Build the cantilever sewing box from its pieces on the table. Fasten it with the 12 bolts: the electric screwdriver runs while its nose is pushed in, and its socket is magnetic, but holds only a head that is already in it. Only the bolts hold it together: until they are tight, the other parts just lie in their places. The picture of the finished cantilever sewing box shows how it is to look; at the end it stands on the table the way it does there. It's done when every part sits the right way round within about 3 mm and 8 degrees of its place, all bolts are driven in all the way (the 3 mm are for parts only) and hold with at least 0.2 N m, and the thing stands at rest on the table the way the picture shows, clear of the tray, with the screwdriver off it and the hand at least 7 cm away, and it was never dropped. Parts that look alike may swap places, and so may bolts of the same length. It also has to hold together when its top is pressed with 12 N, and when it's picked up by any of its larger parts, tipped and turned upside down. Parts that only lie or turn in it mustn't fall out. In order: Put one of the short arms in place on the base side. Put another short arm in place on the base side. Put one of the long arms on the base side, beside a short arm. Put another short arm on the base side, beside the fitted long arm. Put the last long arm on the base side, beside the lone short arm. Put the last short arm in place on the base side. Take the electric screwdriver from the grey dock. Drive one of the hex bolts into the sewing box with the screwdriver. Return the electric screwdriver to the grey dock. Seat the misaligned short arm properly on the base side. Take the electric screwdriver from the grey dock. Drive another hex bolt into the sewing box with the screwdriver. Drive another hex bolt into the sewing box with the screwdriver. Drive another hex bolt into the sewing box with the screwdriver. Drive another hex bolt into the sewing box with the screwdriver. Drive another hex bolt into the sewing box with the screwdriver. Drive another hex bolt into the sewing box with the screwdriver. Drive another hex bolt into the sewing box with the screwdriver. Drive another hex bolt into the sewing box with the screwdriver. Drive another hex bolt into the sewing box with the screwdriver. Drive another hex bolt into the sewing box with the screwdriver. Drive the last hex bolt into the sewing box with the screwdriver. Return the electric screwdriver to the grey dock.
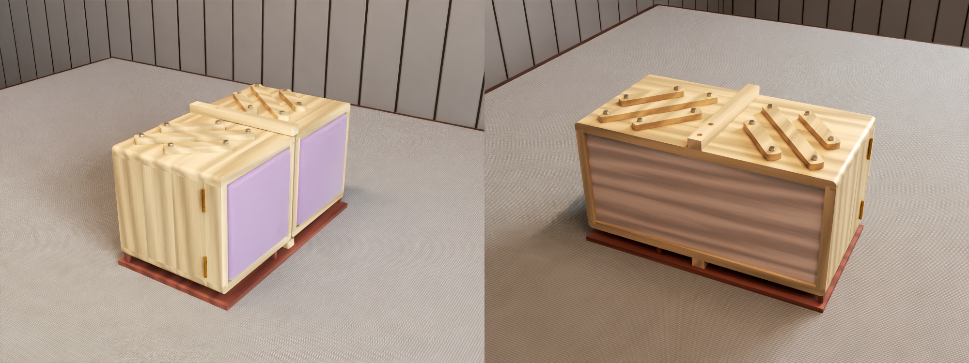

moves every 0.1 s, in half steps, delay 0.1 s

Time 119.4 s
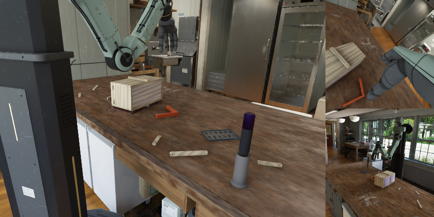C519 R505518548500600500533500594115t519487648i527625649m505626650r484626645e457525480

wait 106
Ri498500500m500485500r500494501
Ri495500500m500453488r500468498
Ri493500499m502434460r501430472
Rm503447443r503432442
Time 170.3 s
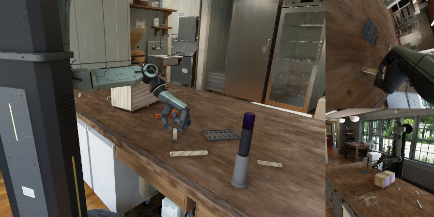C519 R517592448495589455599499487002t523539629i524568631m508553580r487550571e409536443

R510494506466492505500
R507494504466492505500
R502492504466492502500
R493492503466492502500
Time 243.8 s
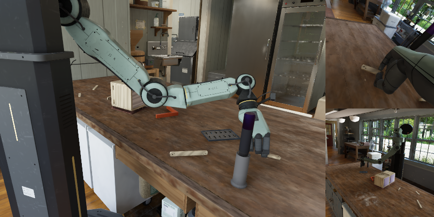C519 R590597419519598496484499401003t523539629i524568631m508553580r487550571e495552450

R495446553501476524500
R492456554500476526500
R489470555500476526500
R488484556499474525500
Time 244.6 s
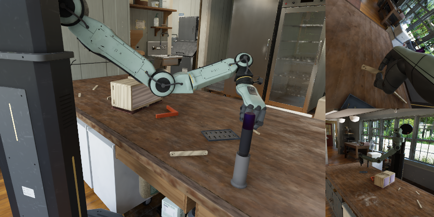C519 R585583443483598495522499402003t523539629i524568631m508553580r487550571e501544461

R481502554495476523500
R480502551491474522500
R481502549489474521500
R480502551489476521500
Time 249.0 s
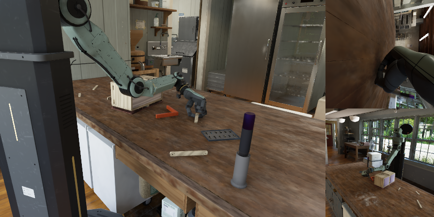C519 R549605521491570429599499487000t523544628i525562630m508553580r487550571e467558498

Rt500485502i498517500m500500508r500499507
Rt500489501i499513500
Rt500494500i499507500
Rt499498499
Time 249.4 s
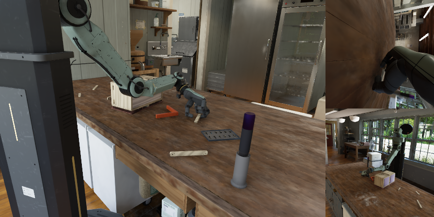C519 R549605521491570429599499487021t522528630i523583630m508552589r487549579e467558498

Rt500499499
Rt500500499
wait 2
R499500502
R501500503
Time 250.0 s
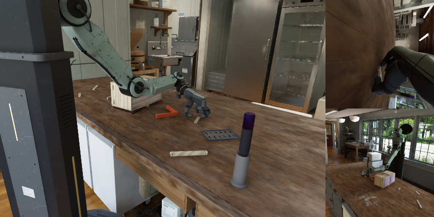C519 R549605521491570429599499487025t522526629i522587631m508553589r487549579e467558498

R501500503
R501500503
R501500506
R502496508
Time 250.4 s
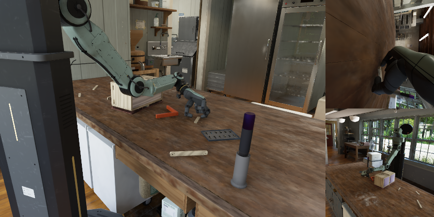C519 R549605521491570429599499487025t522526629i522587631m508553589r487549579e467558499

R503492511t500501500i500499500
R503486514t500502499i500498499
R503478514t501505499i501496499m500499498r500500498
R501468503506500499500t501510497i502491497m500499496r500500496
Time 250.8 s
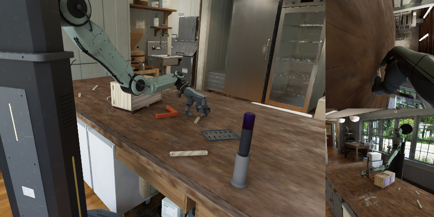C519 R550603524491570429599499487024t522526629i522586630m508553589r487549579e468556501

R497458486513500499500t501515496i502486495
R494464472520502498500t501517495i502484494m500500496r500500497
R495482466528504496500t501513496i502488496m500500496r500500497
R495496466533504497500t501508498i501494499m500500496r500500497
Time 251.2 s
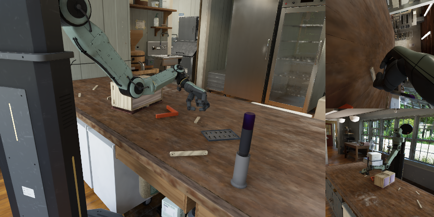C519 R549596522492576436599499486001t523541625i525572625m508552585r487549575e466560496

R493498465534504495500t499487505i498512506m500499504r500500505
R493496465532504494500t498484506
R494498464534502495500i498511505
R494500464534502495500m500501503r500500502
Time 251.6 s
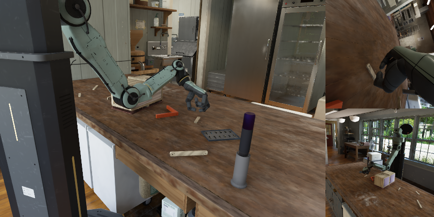C519 R548595515494591458599499484007t523538627i524577629m508551586r487548578e461568484

R493500465534504495500
R492500467535504493500
R492498467535504493500
R492500464532504494500
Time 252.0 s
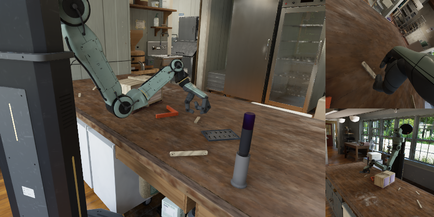C519 R547596509498599484598499482014t522533629i523580631m508552589r487548580e455575472

R493502465533504492500
R491502469533502492500
R490500470532502494500
R494500475526502495500
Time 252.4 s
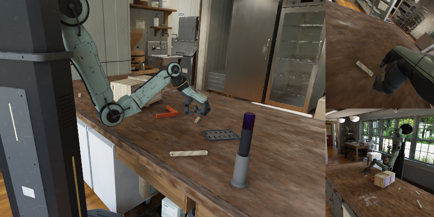C519 R545596502503599510598499479014t522532629i523580631m508552589r487548580e447579461

R496500483518502497500
R498502492508502498500
hold
R500500500501500498500
